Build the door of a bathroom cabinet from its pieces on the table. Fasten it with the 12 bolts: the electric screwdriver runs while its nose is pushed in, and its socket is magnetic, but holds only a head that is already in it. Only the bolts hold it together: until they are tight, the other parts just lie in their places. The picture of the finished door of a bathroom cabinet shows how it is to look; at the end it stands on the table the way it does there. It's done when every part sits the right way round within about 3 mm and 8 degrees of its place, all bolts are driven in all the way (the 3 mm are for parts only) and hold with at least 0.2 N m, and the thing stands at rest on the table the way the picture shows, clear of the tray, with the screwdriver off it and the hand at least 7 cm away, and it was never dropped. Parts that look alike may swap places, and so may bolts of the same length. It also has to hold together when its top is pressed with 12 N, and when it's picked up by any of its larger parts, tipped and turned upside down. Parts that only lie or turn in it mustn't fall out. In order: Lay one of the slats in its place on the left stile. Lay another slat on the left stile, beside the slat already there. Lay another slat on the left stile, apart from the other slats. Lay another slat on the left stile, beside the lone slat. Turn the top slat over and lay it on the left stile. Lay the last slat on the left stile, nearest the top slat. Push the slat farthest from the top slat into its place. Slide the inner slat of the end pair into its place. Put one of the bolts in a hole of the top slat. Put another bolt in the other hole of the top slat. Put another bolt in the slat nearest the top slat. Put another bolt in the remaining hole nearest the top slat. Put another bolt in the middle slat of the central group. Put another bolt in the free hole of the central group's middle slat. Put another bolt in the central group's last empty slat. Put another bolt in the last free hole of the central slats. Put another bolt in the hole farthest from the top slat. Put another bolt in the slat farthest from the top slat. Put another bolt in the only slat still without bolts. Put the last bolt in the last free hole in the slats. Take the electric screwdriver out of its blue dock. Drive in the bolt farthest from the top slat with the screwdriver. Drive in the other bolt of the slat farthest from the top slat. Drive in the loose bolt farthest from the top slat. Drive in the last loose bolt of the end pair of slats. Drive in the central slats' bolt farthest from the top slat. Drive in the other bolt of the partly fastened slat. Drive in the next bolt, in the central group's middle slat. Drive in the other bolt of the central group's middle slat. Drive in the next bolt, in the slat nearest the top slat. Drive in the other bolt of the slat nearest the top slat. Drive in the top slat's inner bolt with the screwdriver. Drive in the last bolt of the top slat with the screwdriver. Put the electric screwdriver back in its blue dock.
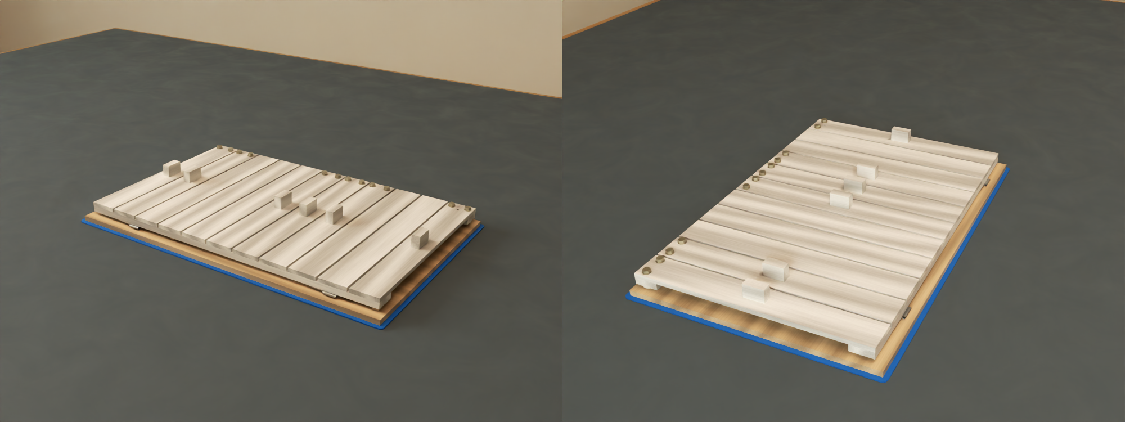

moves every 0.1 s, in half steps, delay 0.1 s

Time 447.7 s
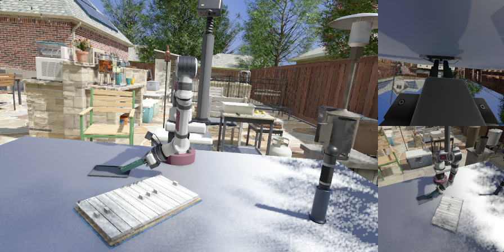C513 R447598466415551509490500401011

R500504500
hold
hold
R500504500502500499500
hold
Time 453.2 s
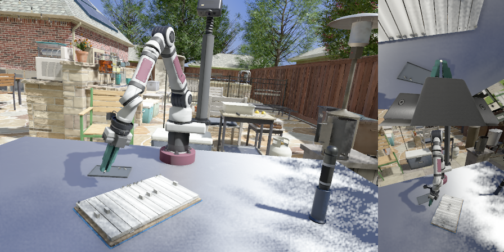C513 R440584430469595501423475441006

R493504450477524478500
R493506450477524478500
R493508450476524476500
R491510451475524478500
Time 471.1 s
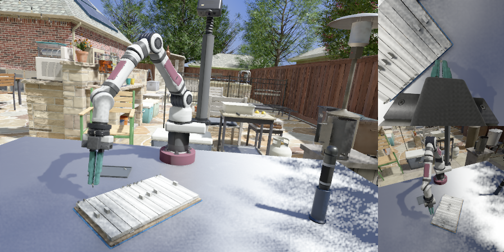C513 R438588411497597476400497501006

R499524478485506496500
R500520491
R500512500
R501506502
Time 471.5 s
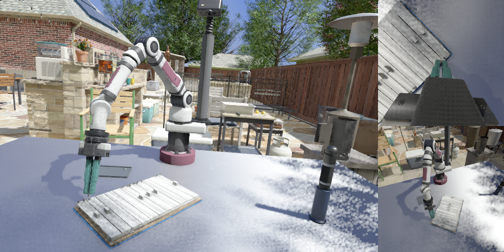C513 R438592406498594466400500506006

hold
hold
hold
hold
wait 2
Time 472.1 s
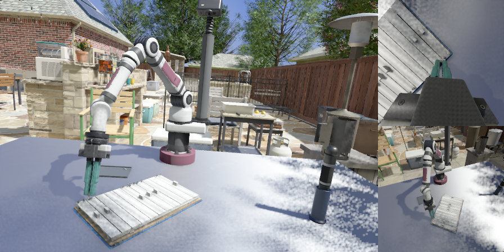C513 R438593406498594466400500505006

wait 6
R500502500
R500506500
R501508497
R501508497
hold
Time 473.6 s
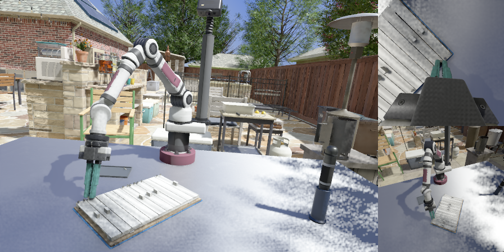C513 R438595406498594466400500505006

hold
R500502500
R500504500500500500514
R500502500500500500505
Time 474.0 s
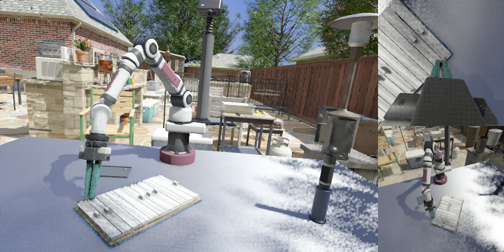C513 R438595406498594466400500505006

R500500500
hold
hold
hold
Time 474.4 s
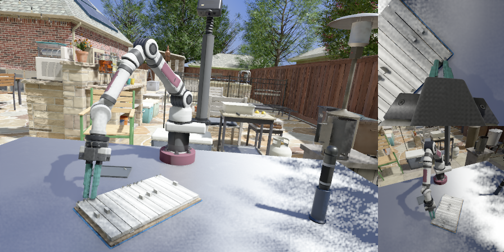C513 R438595406498594466400500505011

hold
hold
hold
hold
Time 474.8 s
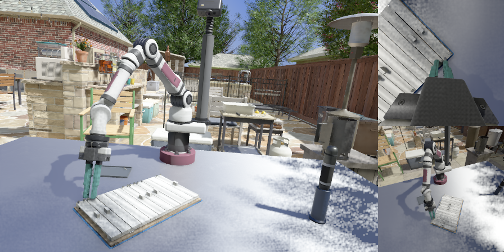C513 R438595406498594466400500505011

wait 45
R500498500
R500496500
R501490502
R501484502
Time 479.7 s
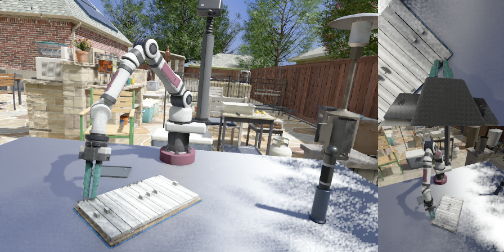C513 R438595406498594466400500505011

R501478508502506495500
R501476517506512489500
R503476525508518483500
R504478533511524480500
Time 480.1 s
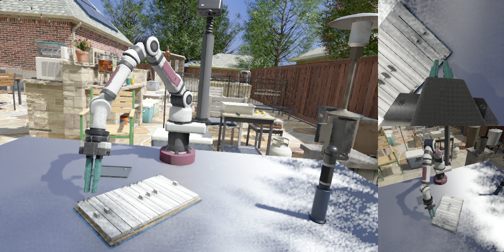C513 R438591407500594467401504509011

R506480541512528477500
R506484543513528475500
R506488543513530475500
R506490543514530474500
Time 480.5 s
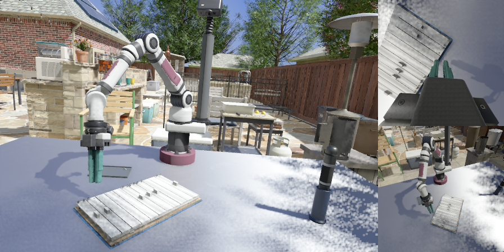C513 R439587415509596473406517528011

R507490545514530474500
R508490542514528472500
R508492542512530473500
R506494541513530475500
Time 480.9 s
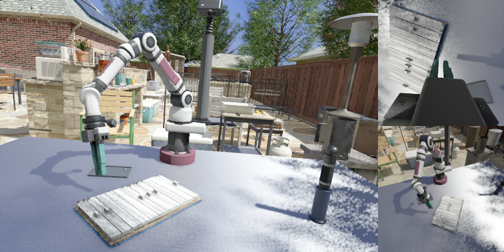C513 R441584424522595478418530549011

R506494541514530474500
R507494541514528474500
R507496541514528474500
R507498541513528475500
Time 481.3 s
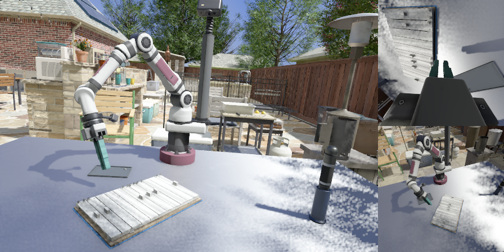C513 R442583433534592481437538568011

R506500541513530475500
R507500539513530475500
R507500539513528475500
R507502539512528473500
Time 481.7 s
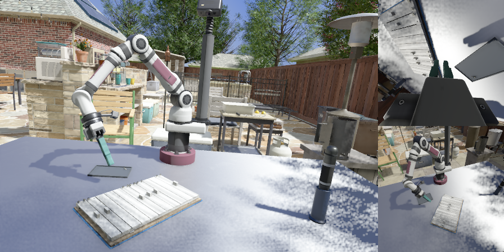C513 R443583441546586480460541582011

R505504540514530472500
R505504540514530474500
R505506540513528475500
R507508539513528475500
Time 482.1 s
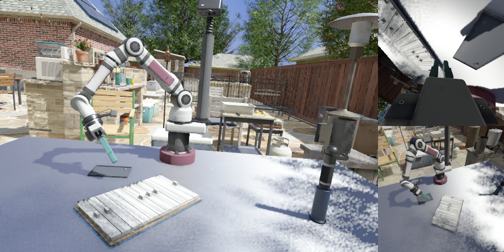C513 R444583449557578476487538591011

R507510539513528475500
R505510540513528476500
R505512540513530475500
R504514538513530475500
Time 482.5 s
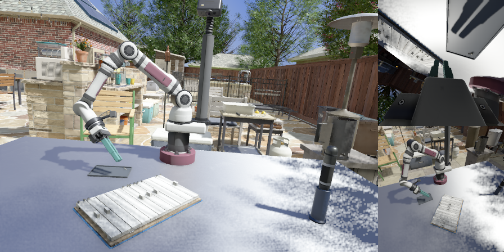C513 R445585457565570470512530595011

R504514538513528475500
R503516536513528475500
R503518536513528475500
R503520536513528476500
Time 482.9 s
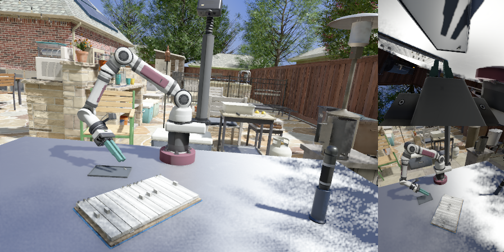C513 R446588465570560461536518591011

R501522532512526479500
R501524526511522482500
R499522518508514488500
R500516511504508494500
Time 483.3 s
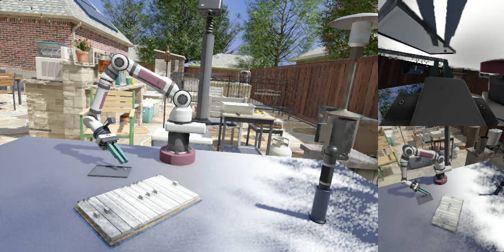C513 R447593472570553452555503584011

R501510506
R501504502502500499500
hold
R500500500
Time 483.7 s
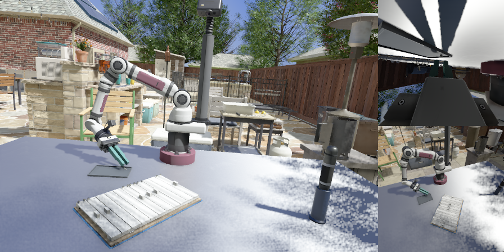C513 R447595473570551450558500582011

hold
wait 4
R500504500
R500508500500502500500
R498512501
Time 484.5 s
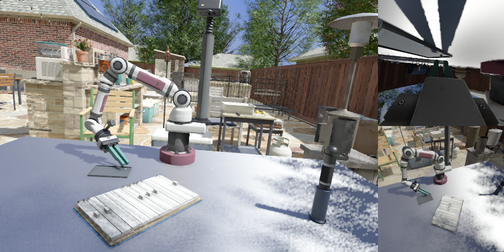C513 R447595473570551451557500582011

R497512499
R497508499498498501500
R498504496500490500500
R498502496500486500500
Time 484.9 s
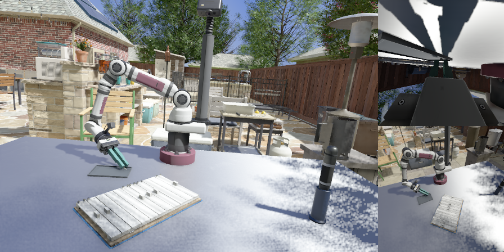C513 R447598473570551450558500582011

R498502496500484500500
R498500496500484500500
R498500495500484500500
R498500496500488500500
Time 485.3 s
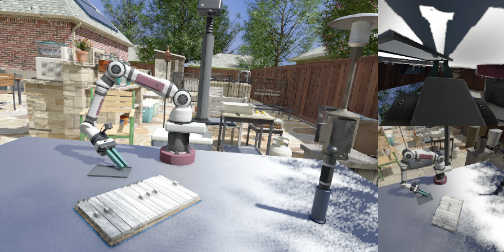C513 R446598473575551458549500587011

R499500498500494500500
R501498502
R502496504
R502496505
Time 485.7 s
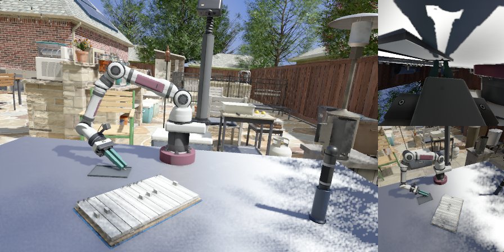C513 R446598472578551463543500590011

hold
hold
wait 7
R499502498
R499504498
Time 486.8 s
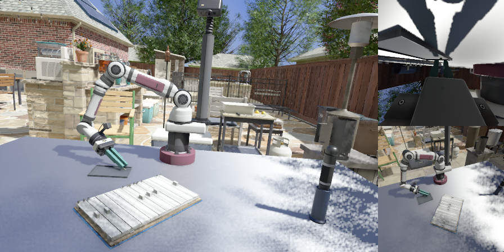C513 R446597473577551463544500590011

R499508498
R502508499
R502508499
hold
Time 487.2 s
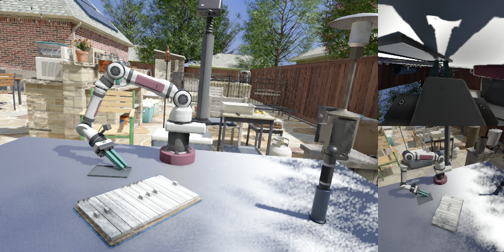C513 R446599472577551463543500590011

hold
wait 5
R500502500501498502489
hold
hold
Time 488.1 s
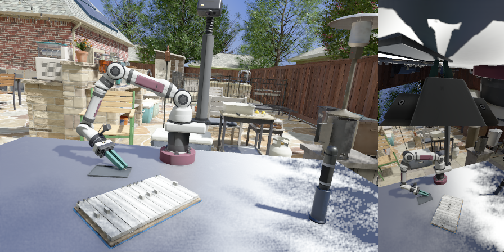C513 R446599472578551463543500590011

hold
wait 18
R500500500
R500496500
R501488497501500502500
